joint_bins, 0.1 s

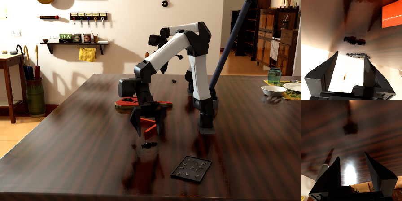R joints -15 -18 117 70 89 -5, 246 -351 887, 18 -3 -98, 17 98 0, 72. L joints -25 11 114 51 136 87, 309 518 811, -26 68 -69, -92 -39 -3, 75. Camera 263 1599 1262, 4 -96 -28, -100 -4 1

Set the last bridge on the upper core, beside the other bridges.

128 128 128 128 128 128 245 128 128 127 128 128 125 255
